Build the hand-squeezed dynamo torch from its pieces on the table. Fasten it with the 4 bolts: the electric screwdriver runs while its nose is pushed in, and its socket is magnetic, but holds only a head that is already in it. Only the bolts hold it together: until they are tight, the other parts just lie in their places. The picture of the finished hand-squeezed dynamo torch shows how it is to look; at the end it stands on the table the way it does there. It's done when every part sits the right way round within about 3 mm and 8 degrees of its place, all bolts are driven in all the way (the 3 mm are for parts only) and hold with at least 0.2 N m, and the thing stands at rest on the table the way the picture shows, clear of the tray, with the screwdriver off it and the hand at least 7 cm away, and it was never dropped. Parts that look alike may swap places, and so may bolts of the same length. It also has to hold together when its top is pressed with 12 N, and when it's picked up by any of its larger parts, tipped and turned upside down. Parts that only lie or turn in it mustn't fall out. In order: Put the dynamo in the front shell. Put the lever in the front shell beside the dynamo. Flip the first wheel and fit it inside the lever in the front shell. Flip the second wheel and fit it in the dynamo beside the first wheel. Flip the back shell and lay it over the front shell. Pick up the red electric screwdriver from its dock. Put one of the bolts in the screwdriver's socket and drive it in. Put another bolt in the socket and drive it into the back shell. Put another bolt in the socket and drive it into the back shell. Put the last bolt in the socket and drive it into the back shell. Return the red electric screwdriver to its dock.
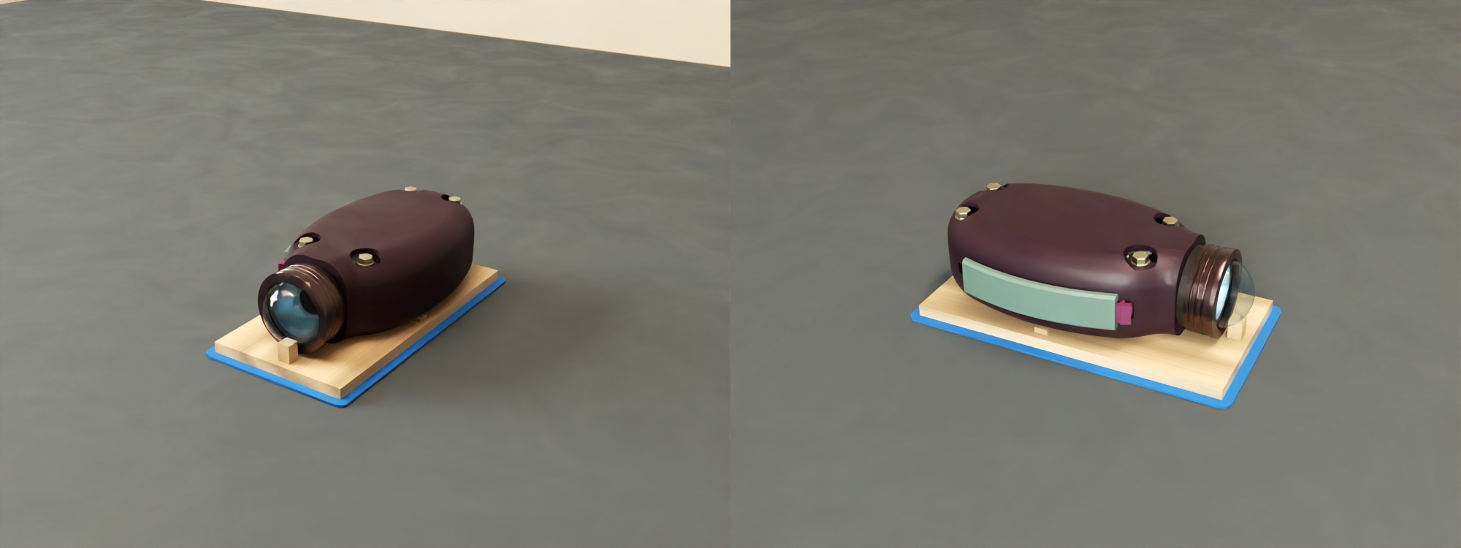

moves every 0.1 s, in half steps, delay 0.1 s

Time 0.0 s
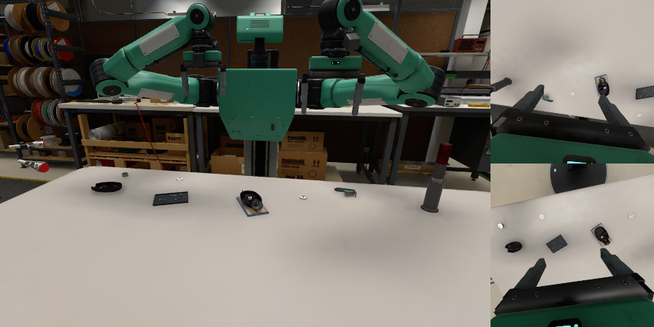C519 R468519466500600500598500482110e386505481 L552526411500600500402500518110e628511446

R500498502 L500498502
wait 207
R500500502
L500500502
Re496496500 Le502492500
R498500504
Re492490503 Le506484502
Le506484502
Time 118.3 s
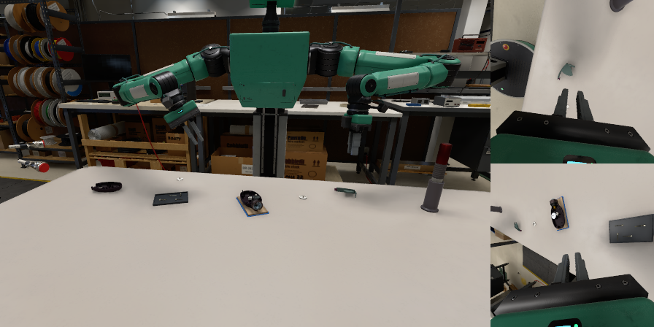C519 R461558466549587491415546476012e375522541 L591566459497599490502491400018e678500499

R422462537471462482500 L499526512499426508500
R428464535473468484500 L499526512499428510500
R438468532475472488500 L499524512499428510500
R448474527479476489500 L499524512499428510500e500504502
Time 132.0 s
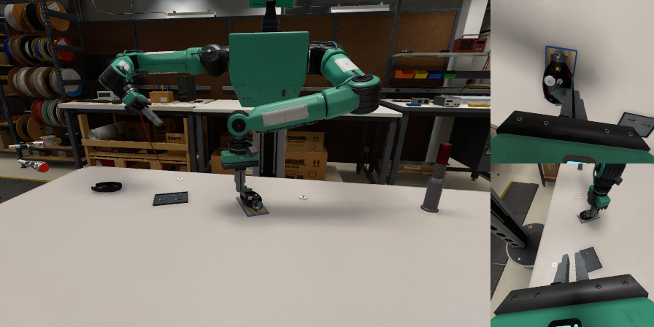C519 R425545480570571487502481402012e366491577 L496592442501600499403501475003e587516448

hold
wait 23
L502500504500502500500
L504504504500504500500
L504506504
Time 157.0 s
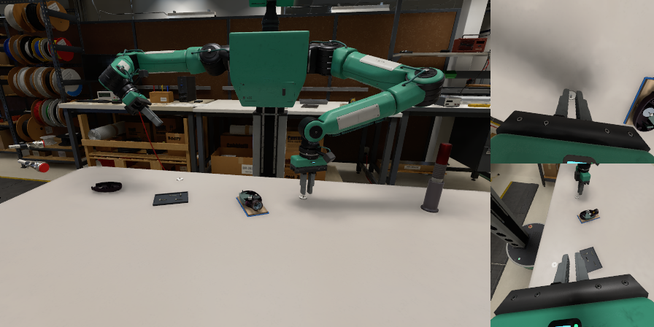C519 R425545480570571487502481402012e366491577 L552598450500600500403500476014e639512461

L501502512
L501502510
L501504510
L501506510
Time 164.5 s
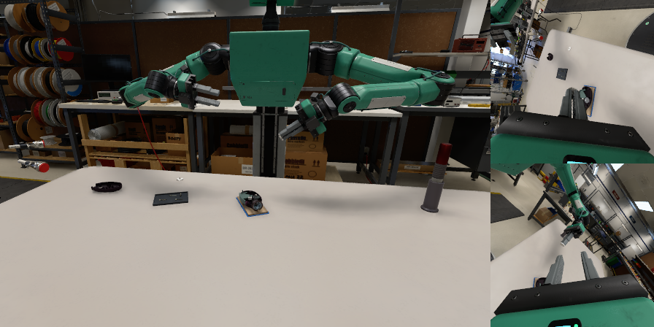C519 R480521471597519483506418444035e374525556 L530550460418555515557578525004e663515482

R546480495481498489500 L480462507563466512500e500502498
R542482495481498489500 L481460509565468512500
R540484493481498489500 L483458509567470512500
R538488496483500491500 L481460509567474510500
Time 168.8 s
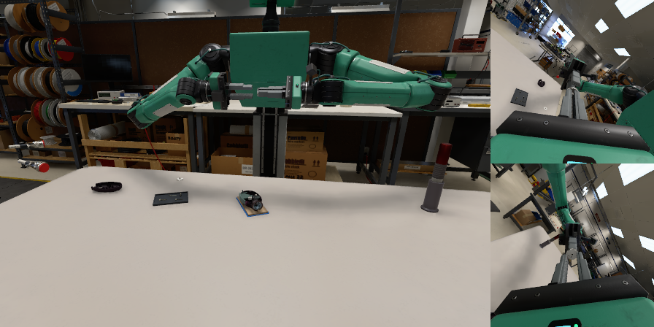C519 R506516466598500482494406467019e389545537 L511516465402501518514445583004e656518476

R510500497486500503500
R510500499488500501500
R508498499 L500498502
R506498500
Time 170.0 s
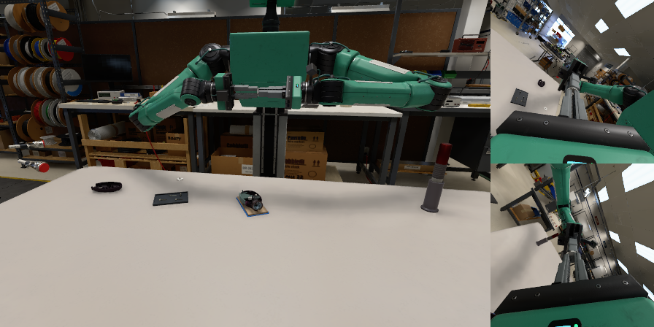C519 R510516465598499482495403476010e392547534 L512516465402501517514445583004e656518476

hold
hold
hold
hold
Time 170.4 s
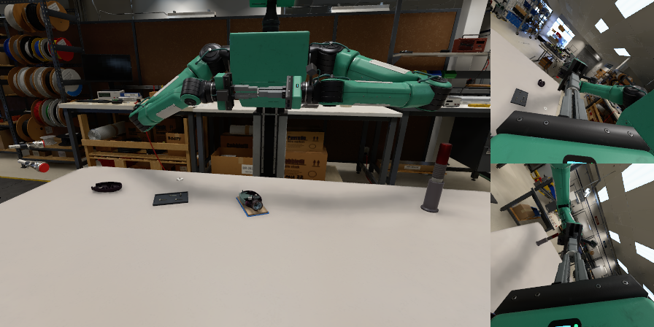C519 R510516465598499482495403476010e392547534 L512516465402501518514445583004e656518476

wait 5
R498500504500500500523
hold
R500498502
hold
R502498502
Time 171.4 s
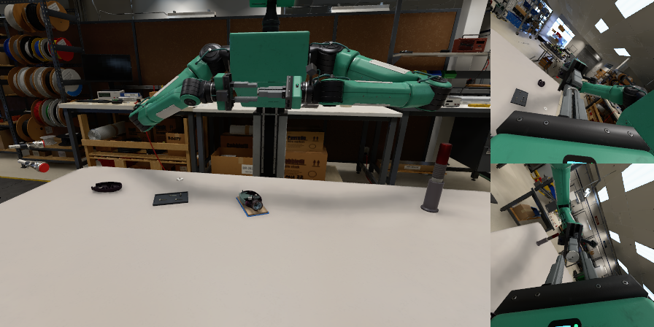C519 R510516465598499482495403476033e392547534 L511516465402501518514445583004e656518476

R506498502
R508498501
hold
hold
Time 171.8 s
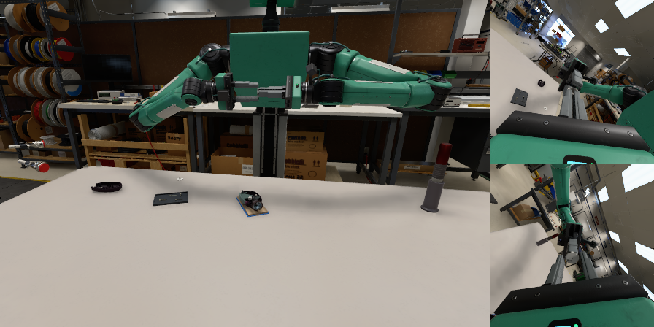C519 R511516465598499483495403476033e392547533 L511516465402501518514445583004e656518476

hold
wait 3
R500498502500500500467
hold
hold
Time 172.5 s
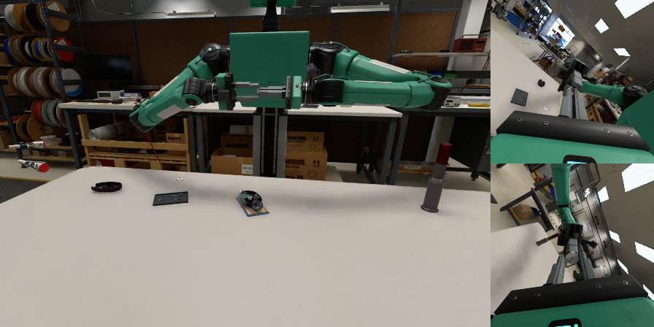C519 R511516465598499482495403476026e392547533 L511516465402501518514445583004e656518476

hold
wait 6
L500498502500500500514
L500498502500500500510
hold
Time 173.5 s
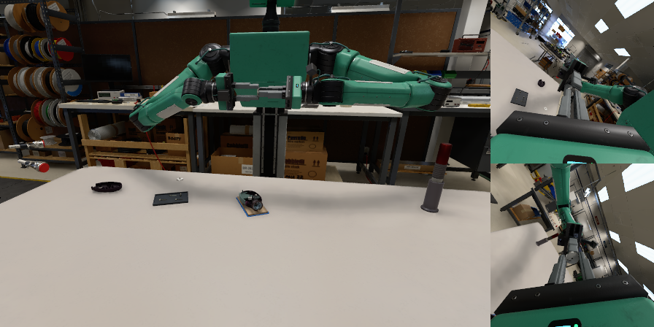C519 R511516465598499482495403476026e392547533 L511516465402501517514445583007e656518476

hold
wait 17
L502500502
R486500507500500502500 L514500499
R472502508502500504500 L530498496498500498500
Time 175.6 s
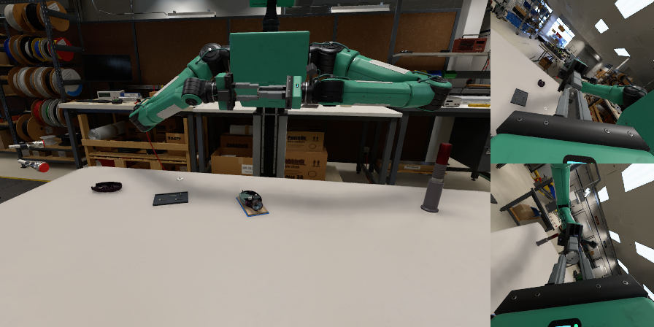C519 R511516465598499482495403476026e392547533 L512516465402501518514445583014e656518476

R458520503515500513500 L550500495486500495500
R453544493530502524500 L566504494471502492500
R467568480542506535500 L581514487455504489500
R486582469551510543500 L591524482441506484500
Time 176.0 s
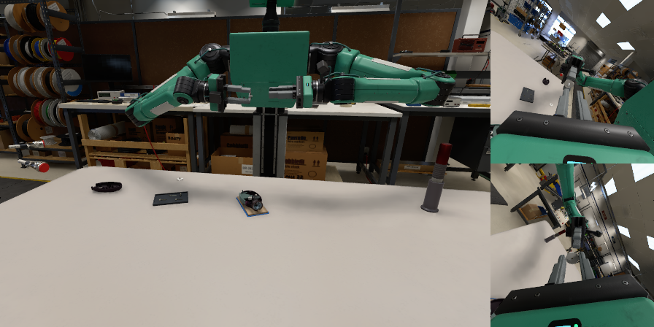C519 R503521465598511482504406465026e386541537 L521517463402506517513454588014e664514483

R502590464553514547500 L597534482435510480500
R508592463553520549500 L597536486435514480500
R508590467549524551500 L594538490437518480500
R504586470547528551500 L592540490437520480500
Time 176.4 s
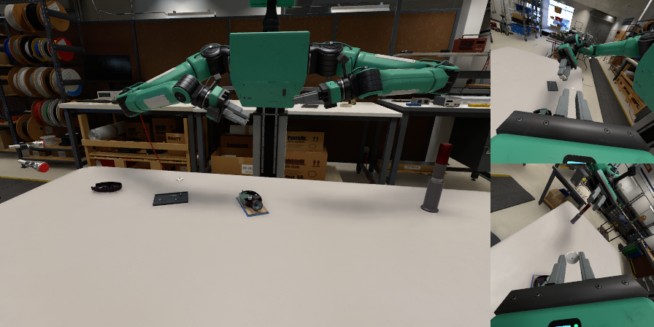C519 R503540457587547484525431432026e384529525 L541523459405526517516495599014e675505495

R504586470545534551500 L591542488437524480500
R502584470541538551500 L591544486438528478500
R502582470537540552500 L589544486443530480500
R502580470533542550500 L587542486447530479500
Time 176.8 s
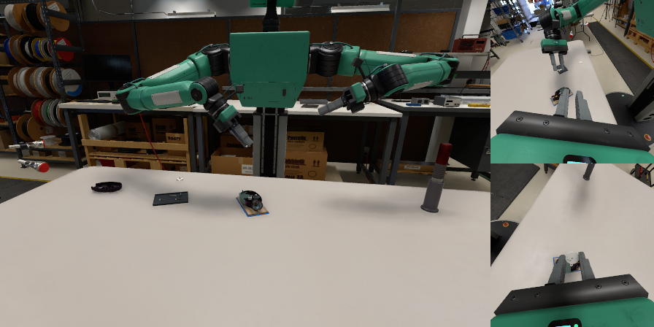C519 R504559450559580489525468408026e394525507 L561533457413548515535536587014e681499506

R502578472527544550500 L579538489453530481500
R500574476521542549500 L566530492461528482500
R499568480517540545500 L556526496467524486500
R497560484513534539500 L548524499473520488500
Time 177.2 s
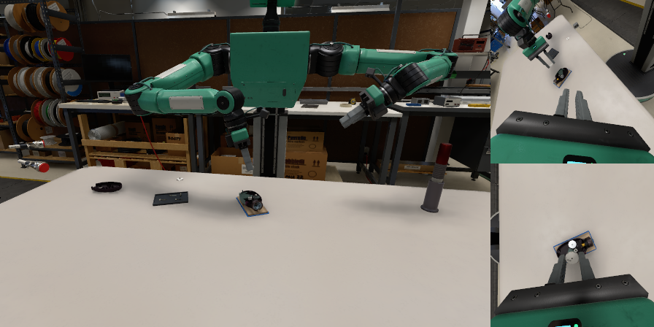C519 R504576444524597495501494400026e409524491 L578541454424564514557556560014e684494513

R497552492506524530500 L534518500481516491500
R498546498503514518500 L522512499490510495500
R498538500501508508500 L510504499494504496500
R498526500 L502500502
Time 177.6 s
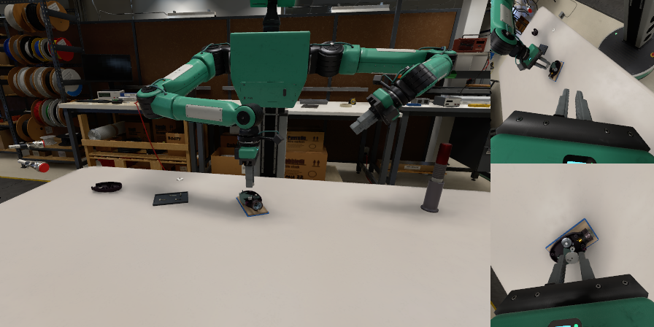C519 R504588441501600499483499401026e421526485 L587545453430570513567559544014e685493516

R500512502
hold
hold
hold
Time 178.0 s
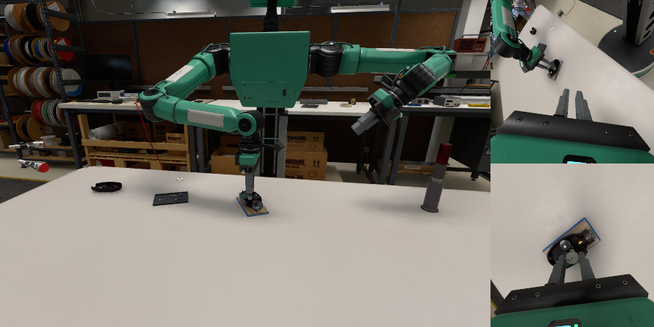C519 R504592441500600499481499402026e422528485 L587546453430571512568559544014e685492516

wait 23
R498500502
R498504502502498500500
R498508502
hold
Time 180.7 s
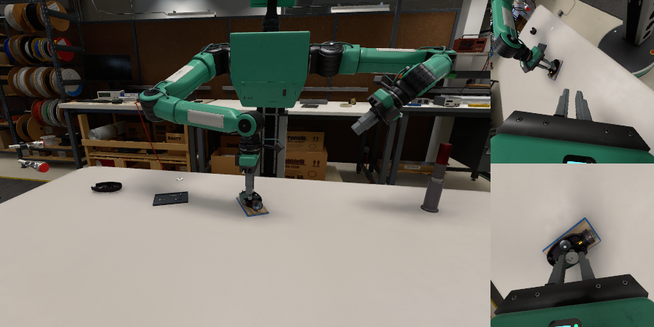C519 R504593441500600500482500402026e422528485 L587546453430571512568559544014e685492516

R500502504
R500502504
hold
hold
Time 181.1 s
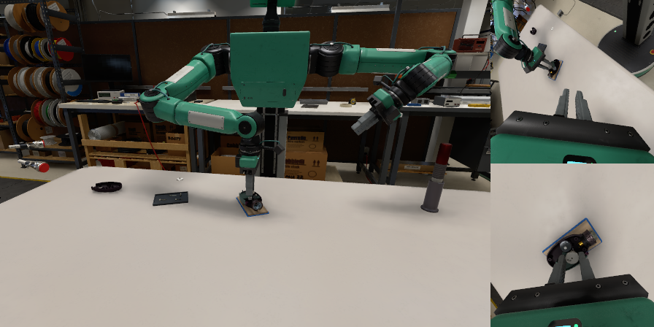C519 R504594441500600500482500402026e422528485 L587546453430571512568559544014e685492516

hold
R498500502
hold
R496500504
R496500504
R498500502
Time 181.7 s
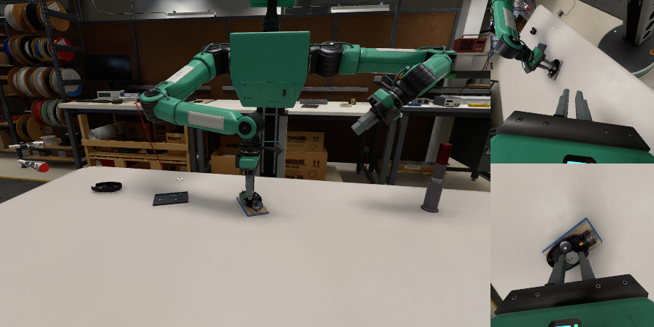C519 R504594441500600500482500402026e422528485 L587546453430571512568559544014e685492516

hold
R500500500
R498502500
hold
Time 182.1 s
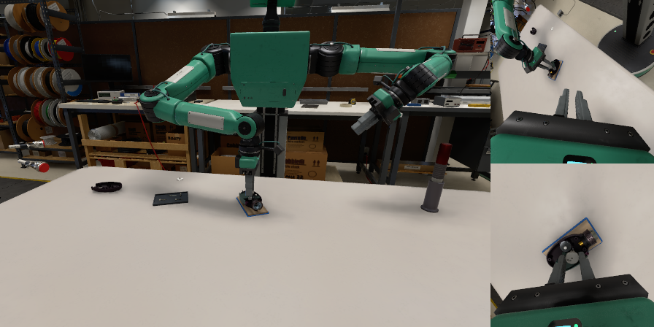C519 R504594441500600500482500402026e422528485 L587546453430571512568559544014e685492516

hold
hold
R498500502
R498506502
R498510502
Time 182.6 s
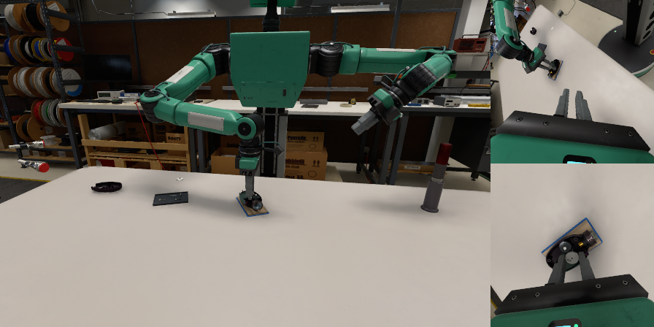C519 R504595441500600500482500402026e422529485 L587546453430571512568559544014e685492516

R498508502
R498506502
hold
R498500502
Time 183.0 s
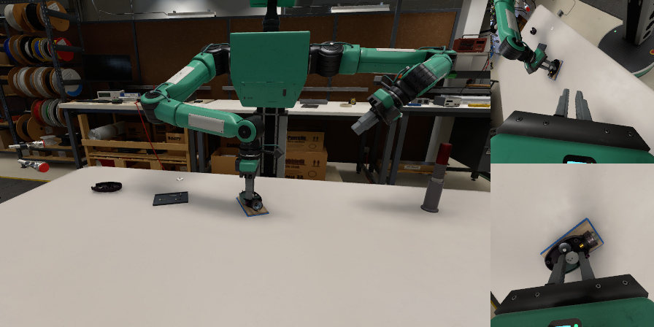C519 R504597441500600500482500402026e423530486 L587546453430571512568559544014e685492516

R498500502
R498502502
R498502504
hold
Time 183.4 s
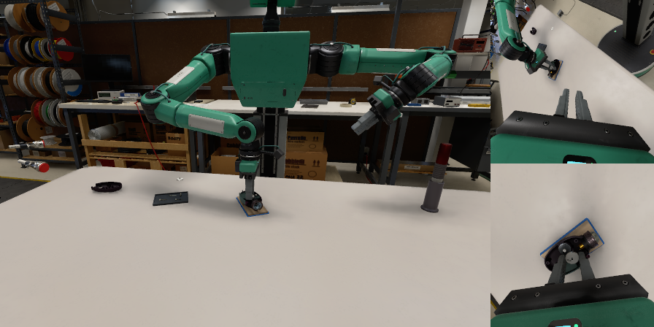C519 R504597441500600500482500402026e423530486 L587546453430571512568559544014e685492516

R498502504
hold
hold
R498500504
R498502504
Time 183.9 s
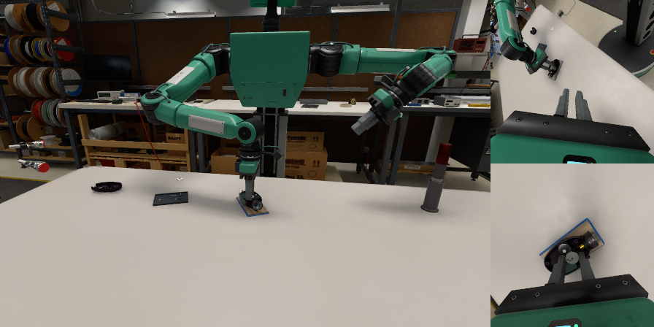C519 R504598441500600499482499402026e423530486 L587546453430571512568559544014e685492516

hold
R498502504
R500502504
R498498502
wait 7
R498498504
hold
R498498504500500500514
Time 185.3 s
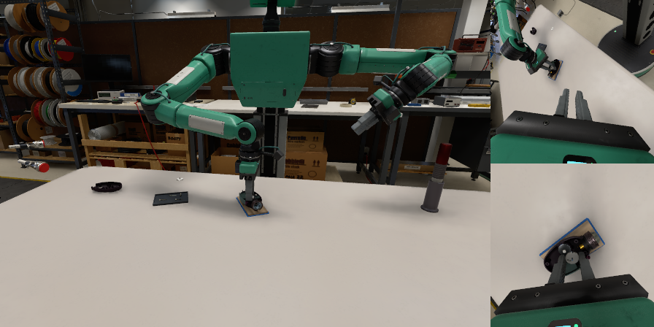C519 R504598441500600499482499402026e423530486 L587546453430571512568559544014e685492516

R498498504500500500504
hold
hold
hold
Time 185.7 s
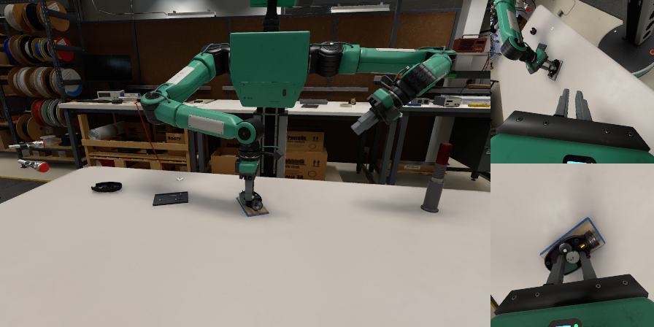C519 R504598441500600499482499402030e423530486 L587546453430571512568559544014e685492516

hold
hold
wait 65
R498494502 L498498502498502500500
R498478500 L498498502490510501500
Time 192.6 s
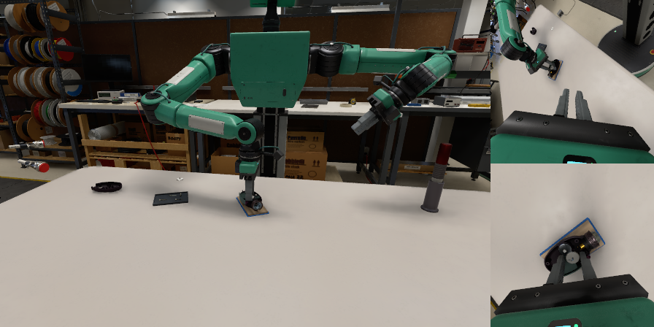C519 R504598441500600500482500402030e423530486 L587546453430571512568559544014e685492516

R496460502500500500484 L498498502480520503500
R490440507 L498496502470530506500
R477434517 L500498502460540507500
R452440535 L500498502452548507500
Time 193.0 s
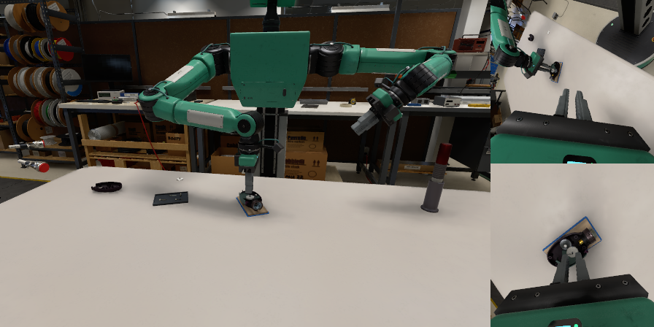C519 R503591442500600500482500402014e421527485 L587545453430571512571565526014e685492516

R429460553 L498498504448552509500
R420482561 L496496504448552509500
R420498563 L498496502448552509500
R420504563 L500498502448552509500
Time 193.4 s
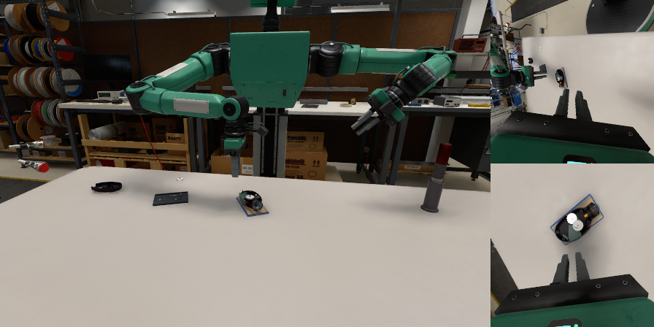C519 R493582449500600499482499402014e407522492 L587546453430571512568571481014e685493516

R418504565 L500500502450550509500
R416504563 L498500504454546507500
R414506562 L498498504460540507500
R414506564 L498498502466534506500
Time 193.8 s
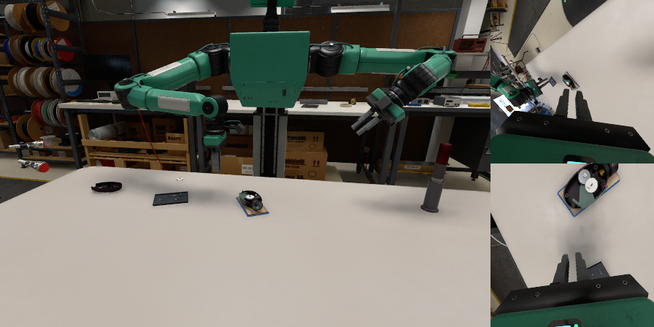C519 R473583464500600499482499402014e391520507 L587546453430571512545556431014e685493517

R416506565 L500498502474526506500
R416506565 L498498504480520503500
R416506563 L498498504486514501500
R414504562 L498498502492508501500
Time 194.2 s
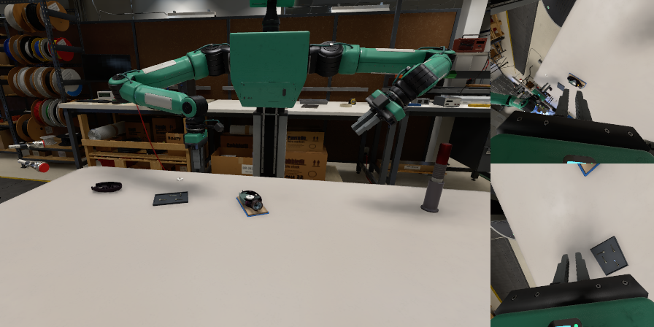C519 R455584477500600499482499402014e378515527 L587545453430571512527541413014e685493517

R416506559
R416510559
R421514557
R435522550
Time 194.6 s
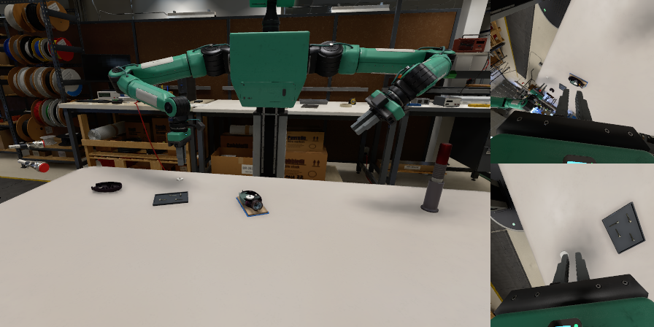C519 R439586488500600499482499402014e369508549 L587545453430571512523538411014e685493516

R452530537
R473538524
R489540513
R498532502
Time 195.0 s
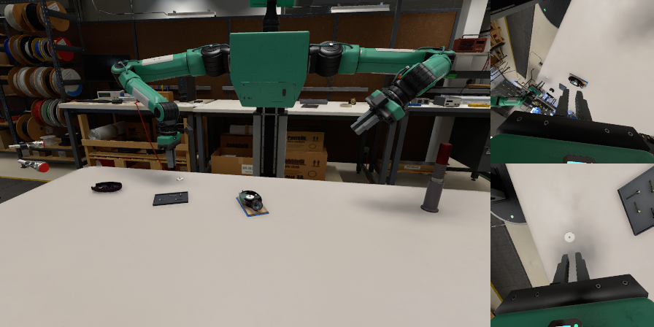C519 R427592498500600500482500402014e367503561 L587545453430571512523538411014e685493516

R502520500
R502508502
R500502502
hold
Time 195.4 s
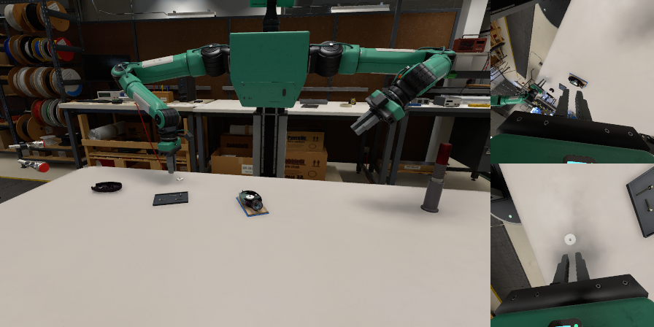C519 R426597498500600500482500402014e367505560 L587545453430571512523539411014e685493516

hold
hold
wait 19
R504500500e499498490
R508502499
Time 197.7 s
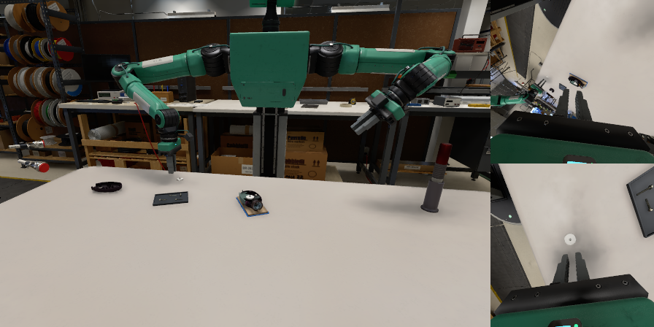C519 R426598498500600500482500402014e367505560 L587545453430571512523539411014e685493516

R510502497
R510502497
R510502499
R510504501
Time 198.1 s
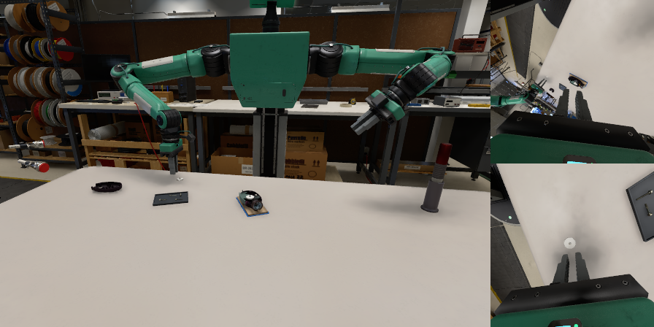C519 R428598497500600500483500402014e368506557 L587545453430571512523539411014e685493516

R510504501
R510502499
R512502499
R512502499
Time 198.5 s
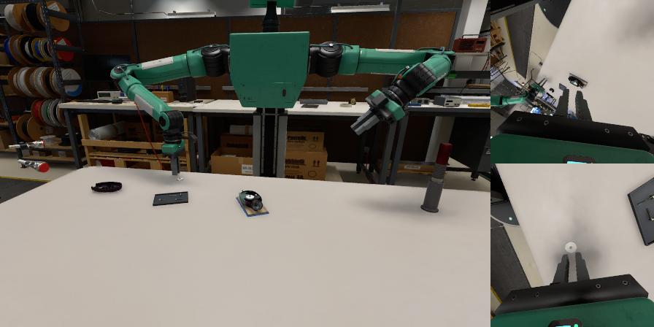C519 R431599497500600500482500402014e368507556 L587545453430571512523539411014e685493516

R510504499
R510504499
R508504501
R506506502
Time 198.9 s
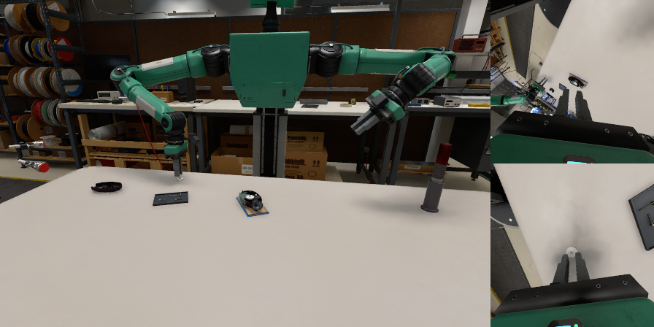C519 R433600497500600500482500402014e369509554 L587545453430571512523539411014e685493516

R504508500
R504510498
R502510500
R500510502
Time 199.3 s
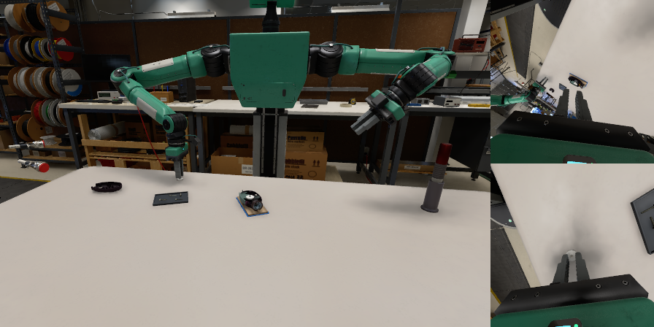C519 R434602496500600500482500402014e369510552 L587545453430571512523539411014e685493516

R498508504
hold
R498502502
hold
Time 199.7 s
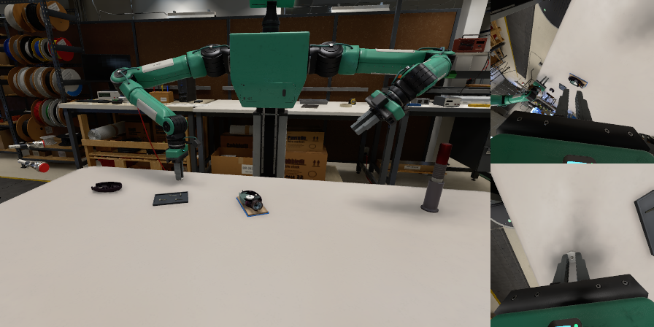C519 R434604496500600500482500402014e369511552 L587545453430571512523539411014e685493516

R500502502
R502504502
hold
R500498502
